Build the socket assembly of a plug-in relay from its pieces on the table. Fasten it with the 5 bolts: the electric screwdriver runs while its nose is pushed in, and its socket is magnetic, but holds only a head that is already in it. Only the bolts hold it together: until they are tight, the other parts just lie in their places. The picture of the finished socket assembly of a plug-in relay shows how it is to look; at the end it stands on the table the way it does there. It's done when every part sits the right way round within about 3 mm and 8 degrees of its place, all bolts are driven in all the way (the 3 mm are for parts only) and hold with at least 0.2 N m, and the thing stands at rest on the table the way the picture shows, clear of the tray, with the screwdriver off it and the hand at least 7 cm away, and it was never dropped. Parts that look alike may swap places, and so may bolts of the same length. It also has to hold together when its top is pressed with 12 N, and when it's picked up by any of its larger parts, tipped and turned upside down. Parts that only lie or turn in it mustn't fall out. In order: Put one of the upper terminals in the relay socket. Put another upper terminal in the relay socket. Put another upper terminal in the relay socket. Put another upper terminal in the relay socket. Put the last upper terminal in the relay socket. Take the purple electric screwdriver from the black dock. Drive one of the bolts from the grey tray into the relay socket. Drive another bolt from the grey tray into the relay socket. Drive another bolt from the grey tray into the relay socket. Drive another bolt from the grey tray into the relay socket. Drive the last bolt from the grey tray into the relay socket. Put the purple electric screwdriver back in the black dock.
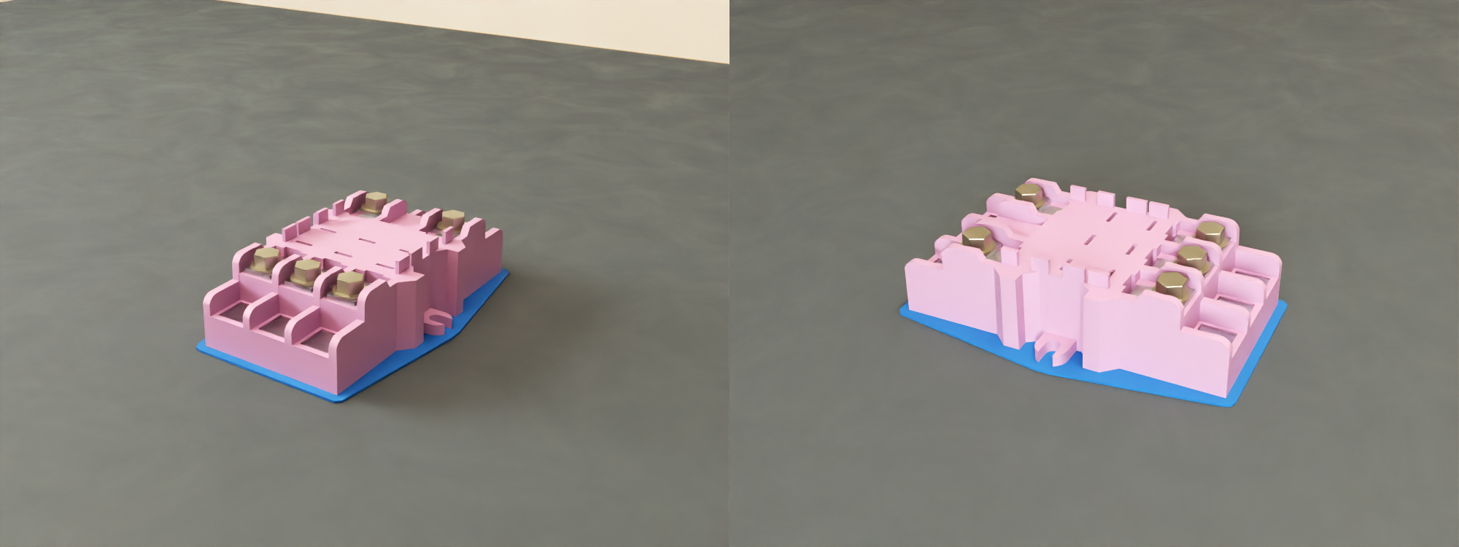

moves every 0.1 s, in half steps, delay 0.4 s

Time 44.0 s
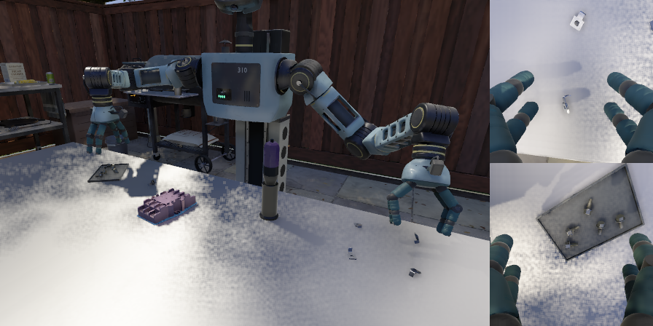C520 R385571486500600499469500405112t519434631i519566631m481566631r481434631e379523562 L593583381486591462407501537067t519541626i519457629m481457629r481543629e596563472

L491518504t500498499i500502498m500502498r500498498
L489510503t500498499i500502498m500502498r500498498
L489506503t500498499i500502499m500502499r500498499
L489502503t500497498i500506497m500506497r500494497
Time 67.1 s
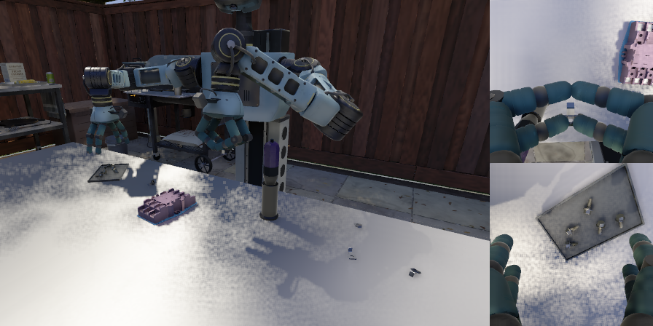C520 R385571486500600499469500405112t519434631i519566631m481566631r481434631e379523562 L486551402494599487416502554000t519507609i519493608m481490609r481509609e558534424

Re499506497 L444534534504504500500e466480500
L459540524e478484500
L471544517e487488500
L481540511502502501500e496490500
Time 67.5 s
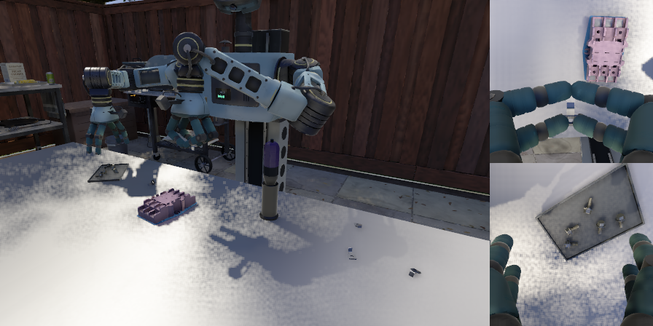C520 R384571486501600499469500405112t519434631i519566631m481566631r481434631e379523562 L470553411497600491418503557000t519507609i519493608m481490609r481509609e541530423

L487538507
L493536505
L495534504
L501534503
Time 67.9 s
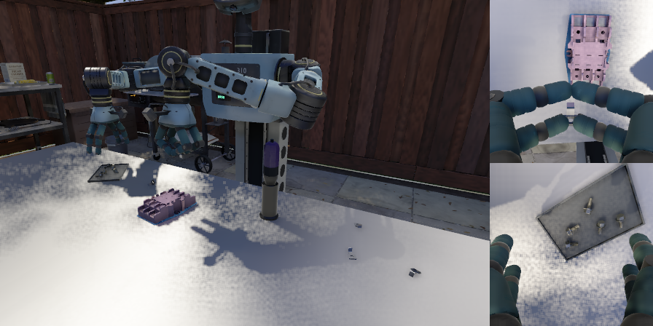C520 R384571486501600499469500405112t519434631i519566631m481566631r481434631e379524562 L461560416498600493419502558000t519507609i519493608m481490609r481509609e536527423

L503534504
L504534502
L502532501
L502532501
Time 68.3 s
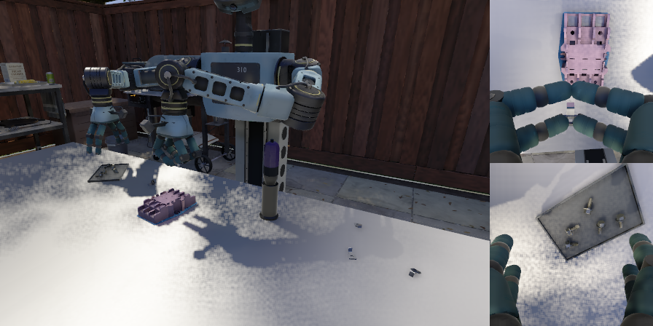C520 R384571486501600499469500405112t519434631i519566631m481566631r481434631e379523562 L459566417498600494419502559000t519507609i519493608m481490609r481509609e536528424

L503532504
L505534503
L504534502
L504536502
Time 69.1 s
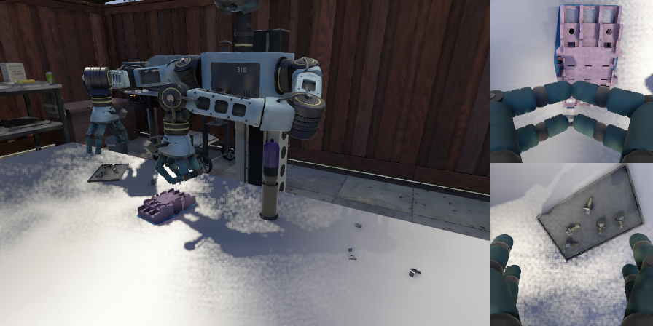C520 R384571486501600499469499405112t519434631i519566631m481566631r481434631e379523562 L459579418498600494419502559000t519507609i519493608m481490609r481509609e537533425

hold
hold
hold
hold
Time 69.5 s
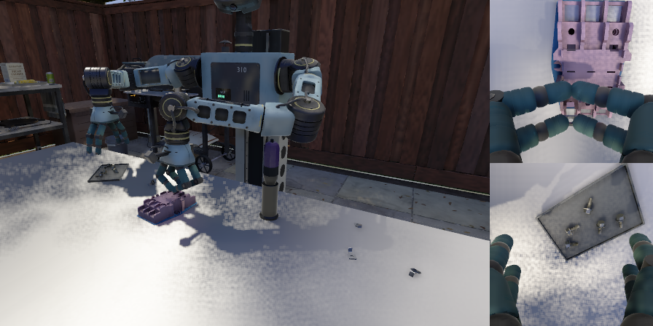C520 R384571486501600499469500405112t519434631i519566631m481566631r481434631e379523562 L459584418498600494419502559000t519507609i519493608m481490609r481509609e538536425

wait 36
L503500499
L503504499501500503500
L502508501
L502510501503502504500e505498498
L502510501
L503508499501502503500
L502508501501500503500
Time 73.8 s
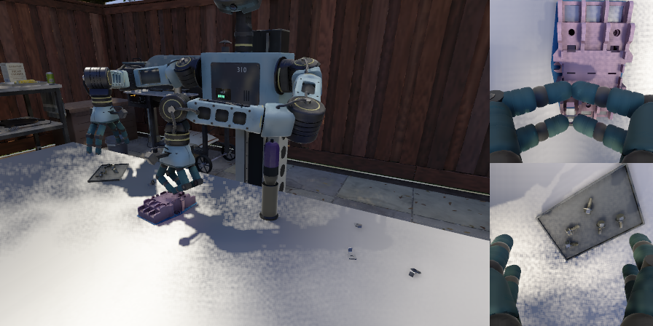C520 R384571486501600499469500405112t519434631i519566631m481566631r481434631e379523562 L459584417498600494419502559000t519507609i519493608m481490609r481509609e538536425

L502508501
L502506501
hold
hold
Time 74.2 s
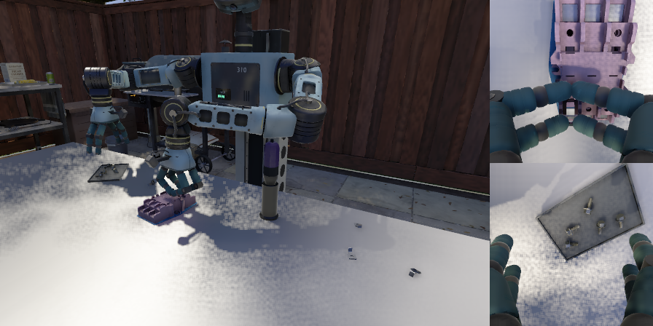C520 R384571486501600499469500405112t519434631i519566631m481566631r481434631e379523562 L459586417496600495420500559000t519507609i519493608m481490609r481509609e539536425

L502500501
hold
hold
hold
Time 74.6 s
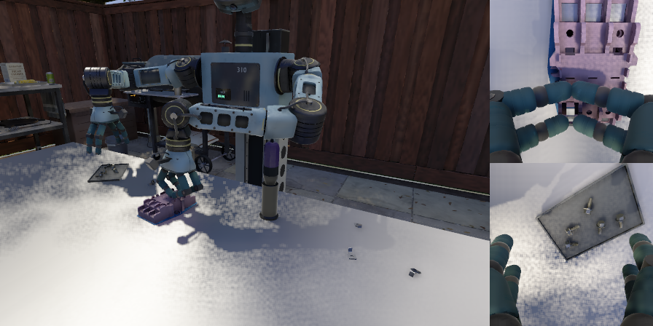C520 R384571486501600499469500405112t519434631i519566631m481566631r481434631e379523562 L459587417495600495419499559000t519507609i519493608m481490609r481509609e539537425

hold
hold
hold
hold
hold
hold
hold
hold
hold
hold
hold
hold
hold
hold
hold
hold
hold
hold
hold
hold
L503498499
hold
hold
L503500499
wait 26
Lt500500499i500500499r500499499
Lt500503500i500497500m500499500r500501500
Lt500506501i500494501m500497500r500503500
Lr500504500
Lm500497501
L502500501
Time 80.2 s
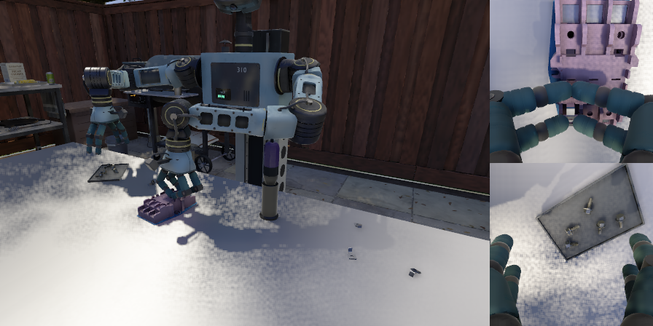C520 R384571486501600499469500405112t519434631i519566631m481566631r481434631e379523562 L459588417495600495419499559000t519507608i519493608m481490609r481509609e539537425

Li500498501m500498501
Lm500498501
Lm500498501
Li500498500
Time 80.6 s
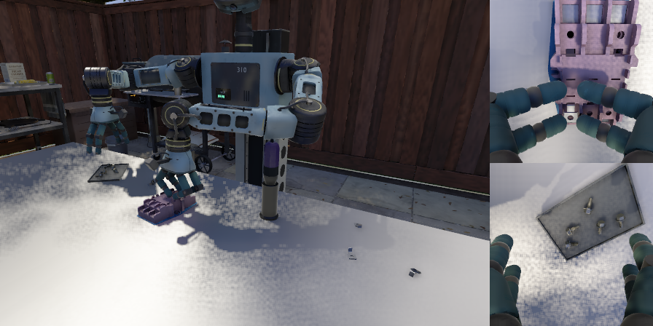C520 R384571486501600499469499405112t519434631i519566631m481566631r481434631e379523562 L459587417495600495419499559008t519513609i519488609m481488608r481513609e539537425

Li500498501
Li500498501
Lm500498502
Li500501500r500500501
Lm500497502
Lr500499501
hold
hold
Lm500498502
hold
hold
Lr500501500
hold
hold
Lm500498503
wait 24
Lm500497502
hold
hold
hold
hold
L502496501
L502482501499500502500
L495466509498500504500t500508500i500492500m500489502r500508500
L483452525494498504500m500492500
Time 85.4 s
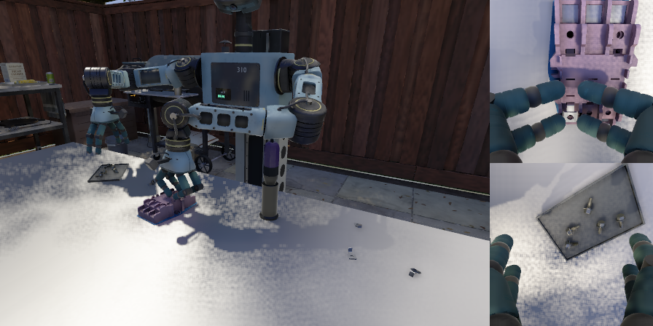C520 R384571486501600499469499405112t519434631i519566631m481566631r481434631e379523562 L459587417495600495419499559009t519513609i519487609m481487609r481513609e539537425

L465450545490494506500m500495499
L446460566484490510500m500500498
L431474581481488511500
L419484591477488513500
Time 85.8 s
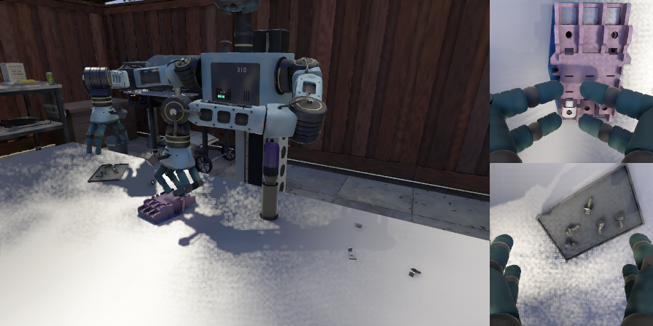C520 R384571486501600499469500405112t519434631i519566631m481566631r481434631e379523562 L458584418494600495419498559017t519517610i519484609m481481611r481517609e539536425

L415490591477488513500e412494531
L417494592477488513500e408502543
L425500585478488511500e413532559
L437508574481490511500e426558570
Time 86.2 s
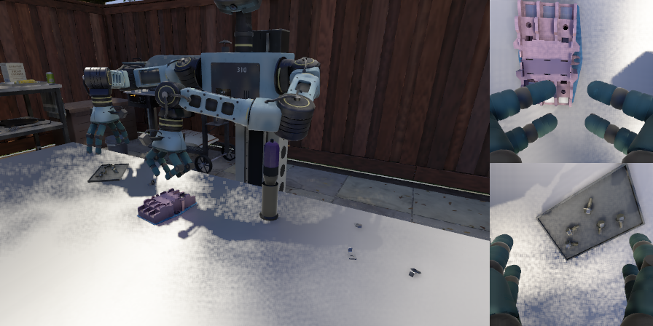C520 R384571486501600499469500405112t519434631i519566631m481566631r481434631e379523562 L448578429490598485416500554025t519521609i519479609m481479609r481521609e532535426

L448520557484492510500e444564570
L460532542487494507500e460554560
L471540530491496504500e474544550
L484544519494498504500
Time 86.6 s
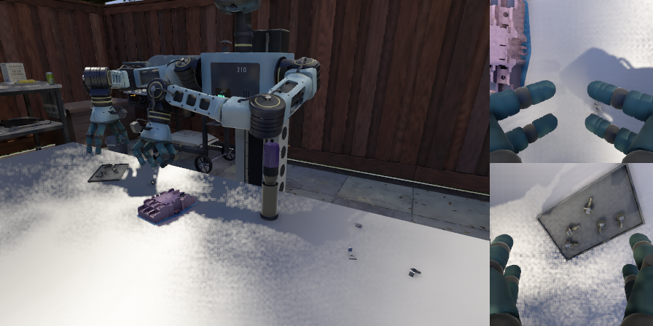C520 R384571486501600499469500405112t519434631i519566631m481566631r481434631e379523562 L434577443486595471412501548025t519521609i519479609m481479609r481521609e516536433

L495544511
L500540504
L503532504
L502518501
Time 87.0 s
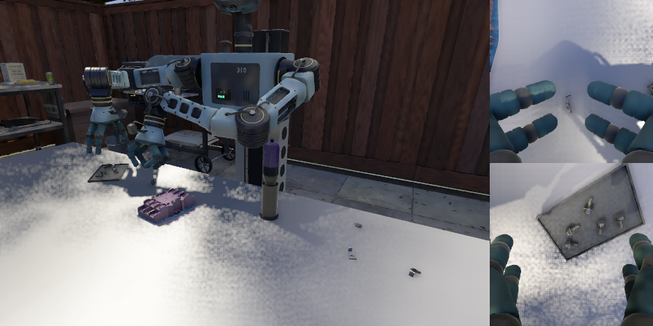C520 R384571486501600499469500405112t519434631i519566631m481566631r481434631e379523562 L426582450484592464411502545025t519521609i519479609m481479609r481521609e508545444

hold
hold
hold
hold
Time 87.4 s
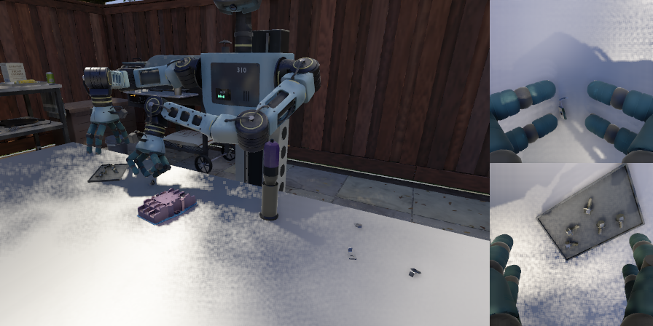C520 R384571486501600499469500405112t519434631i519566631m481566631r481434631e379523562 L425589451483591463410502544025t519521609i519479609m481479609r481521609e508549447

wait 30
L503502499
L503510499
L502518496
L496518498
L492512498
L489504503
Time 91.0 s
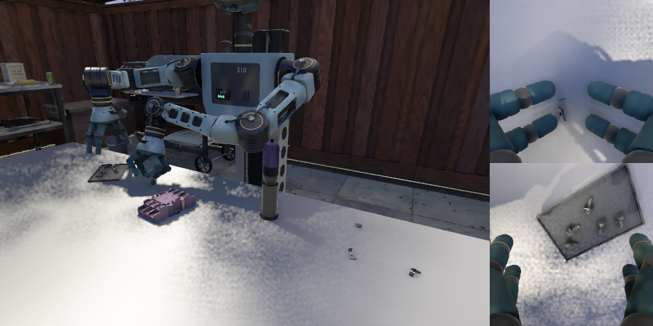C520 R384571486501600499469500405112t519434631i519566631m481566631r481434631e379523562 L425589451483591463410501545025t519521609i519479609m481479609r481521609e508549447

L489502503
L488500505
L491500504
L501498503
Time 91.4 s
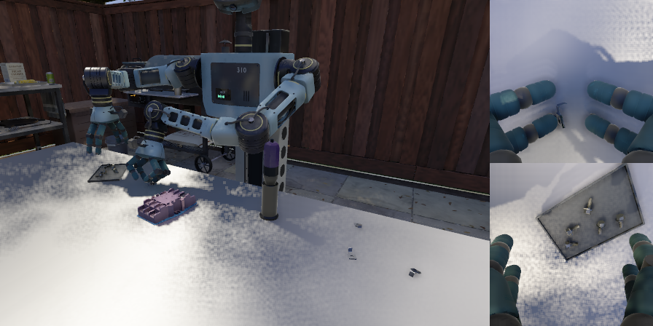C520 R384571486501600499469500405112t519434631i519566631m481566631r481434631e379523562 L425592451483591463410502545025t519521609i519479609m481479609r481521609e508550448

L514496498
L523496494e516512495
L526496493
hold
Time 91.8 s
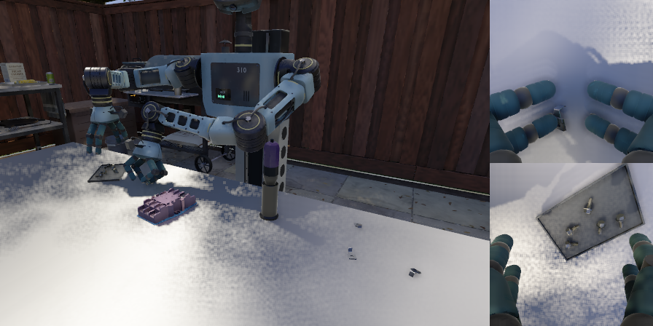C520 R384571486501600499469500405112t519434631i519566631m481566631r481434631e379523562 L422593452483591463410502545025t519521609i519479609m481479609r481521609e506550449

hold
hold
L502498501
hold
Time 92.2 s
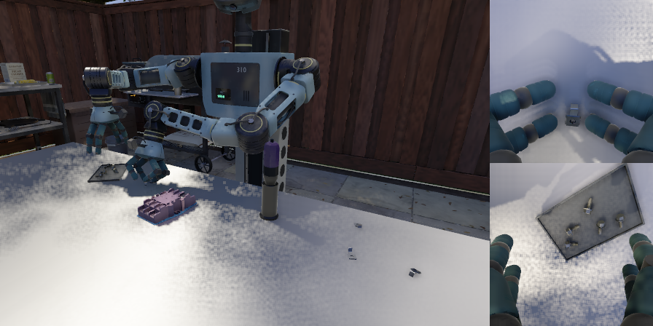C520 R384571486501600499469499405112t519434631i519566631m481566631r481434631e379523562 L425592451483591463410501545025t519521609i519479609m481479609r481521609e508551448

hold
hold
hold
hold
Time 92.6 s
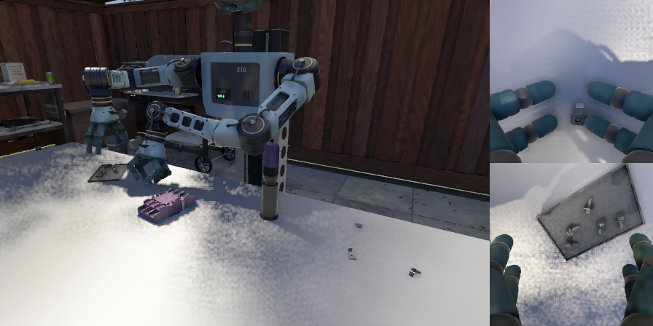C520 R384571486501600499469500405112t519434631i519566631m481566631r481434631e379523562 L426592451483591463410501545025t519521609i519479609m481479609r481521609e509552448

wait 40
L499500502500504500500
L495502504500508500500
L492502507500512500500
L492504507499514502500
L493506505499512502500
L498510504
L499510502
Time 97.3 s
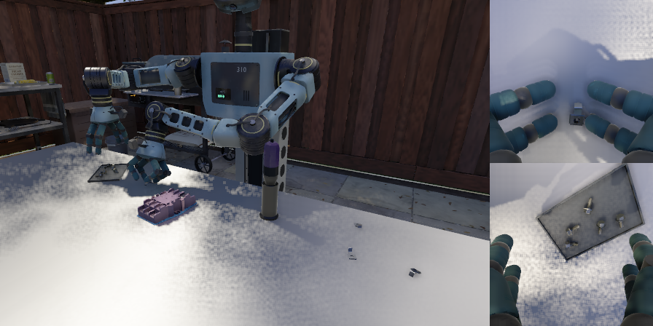C520 R384571486501600499469500405112t519434631i519566631m481566631r481434631e379523562 L425593451482591463412502547025t519521609i519479609m481479609r481521609e509552448

L502506501t500496500i500504500m500504500r500496500
Lt500495500i500505500r500495501
L503502499t500495500i500505500m500504501r500495501
Lt500495500i500505500m500504501r500496501
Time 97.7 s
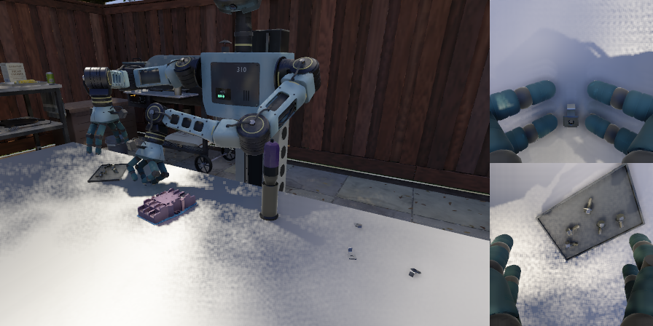C520 R384571486501600499469500405112t519434631i519566631m481566631r481434631e379523562 L423594452479591464415501552025t519521609i519479609m481479609r481521609e509552448

Lt500495500i500505500m500504501r500496501
Lt500495500i500505500m500505501r500495501
Lt500495500i500505500m500505501
L504500500t500495500i500505500m500505501r500495501
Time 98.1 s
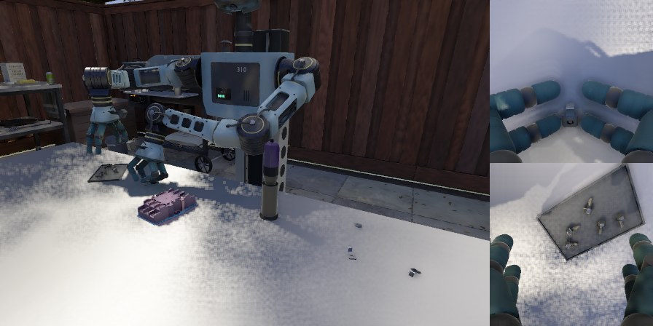C520 R384571486501600499469499405112t519434631i519566631m481566631r481434631e379523562 L423594452479591464415501553016t519516609i519483609m481483608r481517609e509552449

Lt500495500i500505500m500499500r500501500
Lt500496500i500505500r500501500
L503502499t500499499i500501499m500502499r500498499
Lt500500498i500501498m500504498r500496498
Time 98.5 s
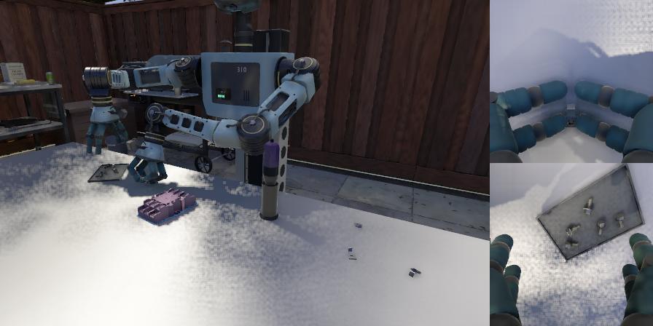C520 R385571486501600499469499405112t519434631i519566631m481566631r481434631e379523562 L423594452479591464415501553003t519509609i519490609m481488609r481512609e509552448

Lt500499498i500502498m500505499r500495499
Lr500496499
hold
hold
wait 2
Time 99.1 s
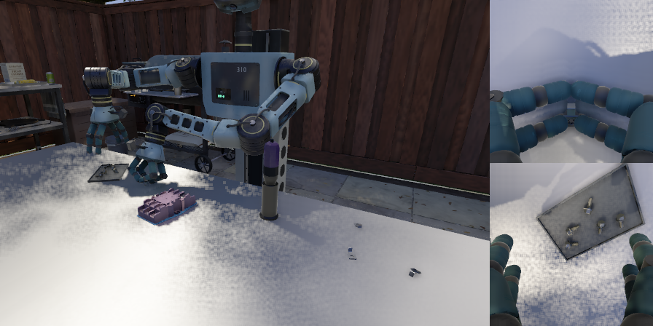C520 R385571486501600499469499405112t519434631i519566631m481566631r481434631e379523562 L424594452479591464415501552000t519506609i519493609m481490608r481510608e509552448

Le504596615
hold
hold
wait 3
L503500499
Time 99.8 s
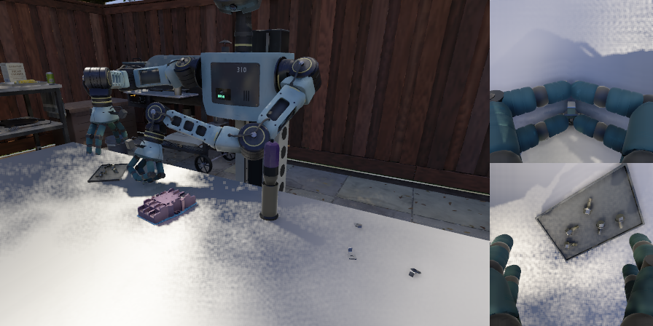C520 R384572486501600499469500405112t519434631i519566631m481566631r481434631e379523562 L423594452478592466415500553000t519506609i519493609m481490609r481510609e509562460

L504498497
L504496497
L503492499
L502484501500500500500
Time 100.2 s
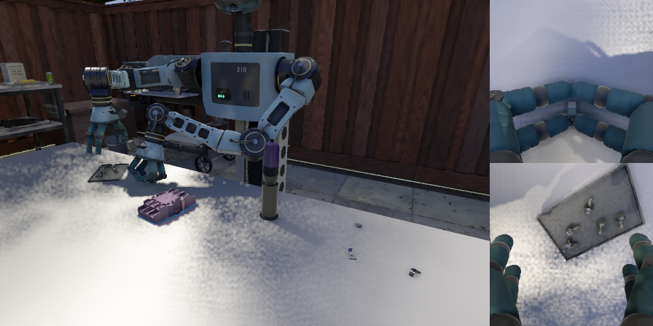C520 R384571486501600499469500405112t519434631i519566631m481566631r481434631e379523562 L423594452479591465415501552000t519506609i519493609m481490609r481510609e509564463

L501476503
L502470501
L505468498
L510468494503500499500
L519468485506500496500
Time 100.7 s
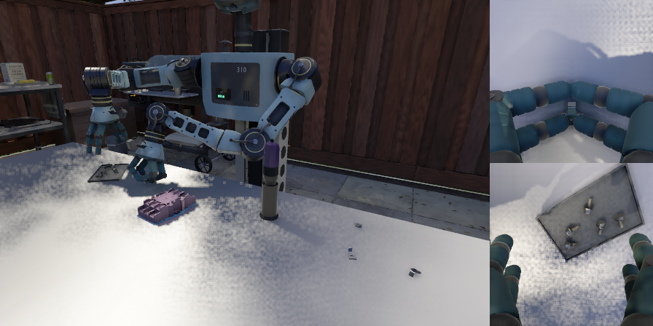C520 R384571486501600499469500405112t519434631i519566631m481566631r481434631e379523562 L424593452479591464415501552000t519506609i519493609m481490609r481510609e509564463

L531470471510502494500
L544476453511504492500
L560484436514504489500e530498459
L574490421519504485500
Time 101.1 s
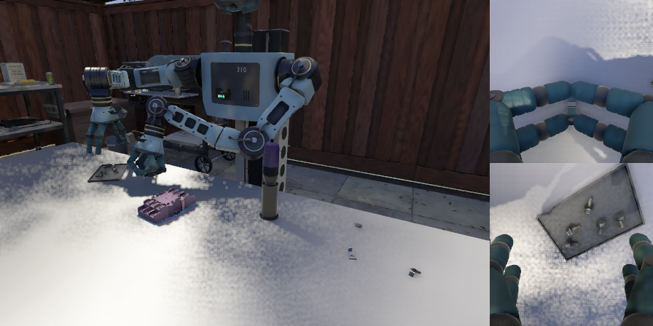C520 R384571486501600499469500405112t519434631i519566631m481566631r481434631e379523562 L424588451480591465415501552000t519506609i519493609m481490609r481510609e508563462

L582492410523504485500
L586494407524504483500
L580496415522506484500
L571500428519504485500e532486460
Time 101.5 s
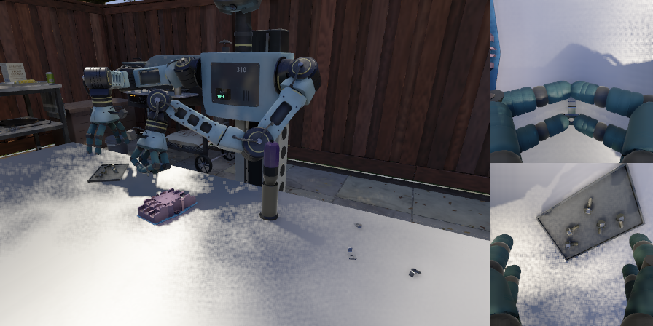C520 R384571486501600499469499405112t519434631i519566631m481566631r481434631e379523562 L431584445483594471416501554000t519506609i519493609m481490609r481510609e511563458

L561502443515504488500
L550506456512502490500e530484464
L536514469508502493500
L522516480e521488477
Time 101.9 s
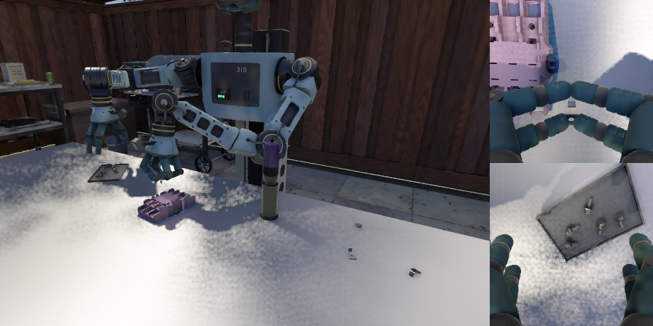C520 R385571486501600499469499405112t519434631i519566631m481566631r481434631e379523562 L445583430491598485418501557000t519506609i519493609m481490609r481510609e519562450

L512512490
hold
hold
hold
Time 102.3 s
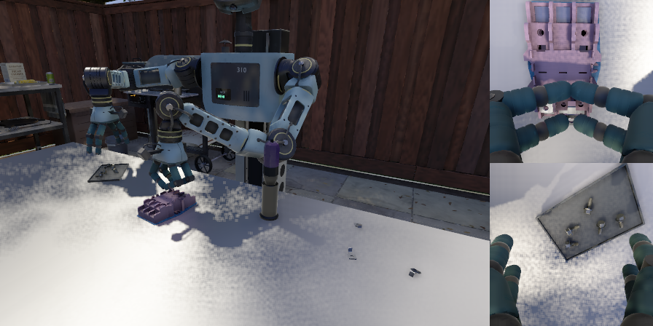C520 R384571486501600499469499405112t519434631i519566631m481566631r481434631e379523562 L454584421497600493419501558000t519506609i519493609m481490609r481510609e524560444

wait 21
L504502502
L503504504498498499500e503496495
L504506505
L504506505498496499500e505492489
L504506505
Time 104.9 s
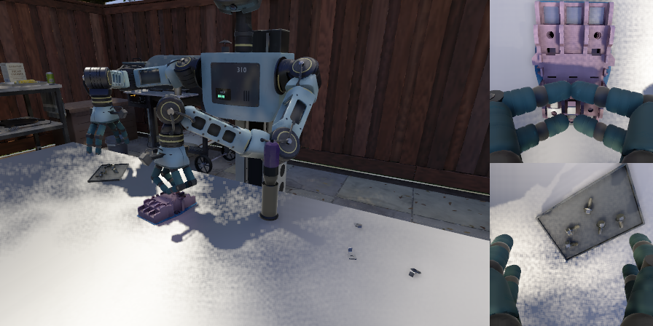C520 R384571486501600499469500405112t519434631i519566631m481566631r481434631e379523562 L455586420497600494419501559000t519506609i519493609m481490609r481510609e526559443

L503506504
hold
hold
hold
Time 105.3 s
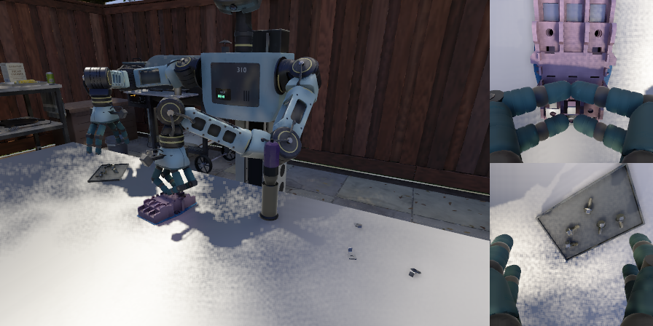C520 R384571486501600499469500405112t519434631i519566631m481566631r481434631e379523562 L455587420498600493418502558000t519506609i519493609m481490609r481510609e527559442

hold
hold
hold
hold
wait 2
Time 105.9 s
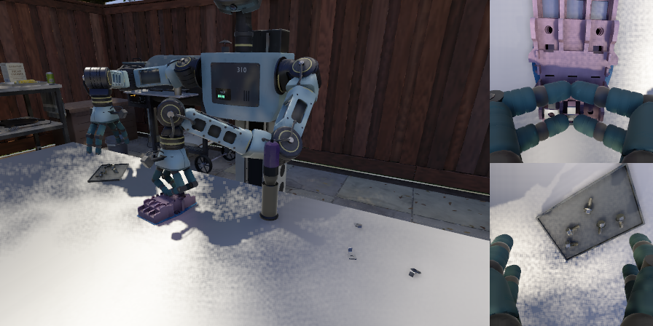C520 R384571486501600499469500405112t519434631i519566631m481566631r481434631e379523562 L455588421498600493418502557000t519506609i519493609m481490609r481510609e527559442

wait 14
Li500501499
Lt500502500i500498500m500500499r500500499
Lt500505500i500495500m500498499r500502499
Lt500506500i500494500m500497500r500503500
Lm500497500r500503500
Lr500503501
hold
hold
hold
hold
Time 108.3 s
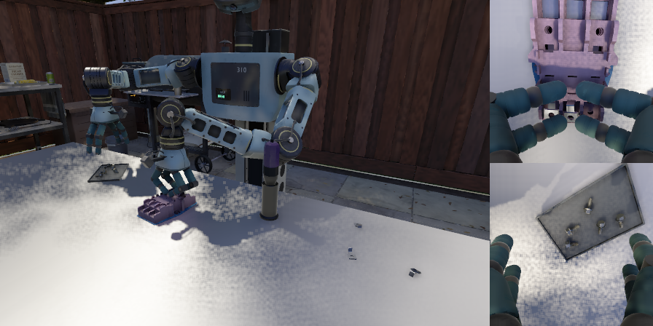C520 R384571486501600499469500405112t519434631i519566631m481566631r481434631e379523562 L455588421498600493418503557008t519512609i519488609m481488609r481512608e527559442

hold
hold
hold
Lr500502501
hold
hold
hold
Lr500501501
Lr500501502
hold
hold
hold
hold
hold
hold
hold
hold
hold
Lr500501502
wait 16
Lr500501501
hold
hold
hold
Lr500502501
hold
hold
hold
hold
hold
hold
hold
hold
hold
hold
Lr500501501
hold
hold
Lr500501501
Lr500501502
hold
hold
Lr500501502
hold
hold
hold
hold
hold
hold
hold
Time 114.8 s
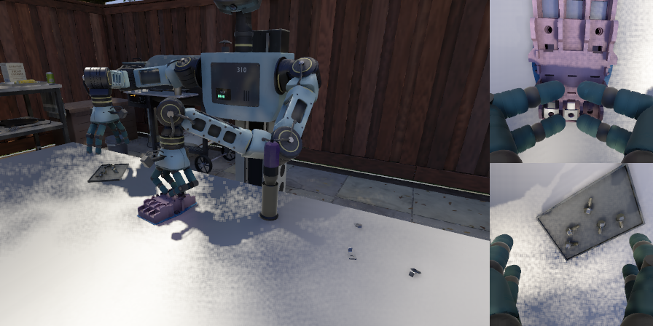C520 R384571486501600499469500405112t519434631i519566631m481566631r481434631e379523562 L455587421498600493418502557009t519513609i519487609m481487609r481513609e527559442

hold
hold
Lr500501501
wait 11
Lr500502501
hold
hold
L502498501
L502486501e499488488
L502470501e500474478
L504442502r500499500e500456464
L506420501500502500500t500503500i500498500m500498500r500501499e500440457
L513400493500506500500e506424449
L524396479500510500500e520412443
L544412453499516502500e546410441
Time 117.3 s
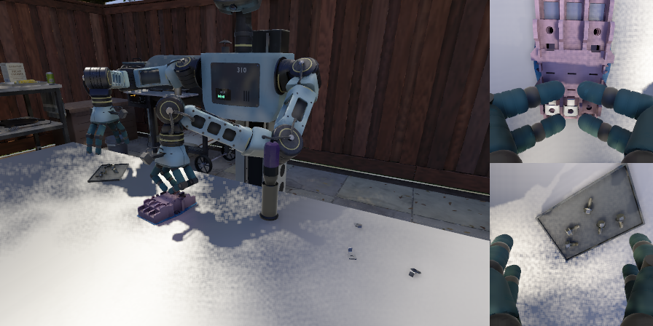C520 R384571486501600499469500405112t519434631i519566631m481566631r481434631e379523562 L455585421498600493418503557009t519513609i519487609m481487609r481514610e527557440

L565436430499522502500e573414445
L582462412499528502500e595422455
L590480404498532504500e602430467
L591490403498534504500
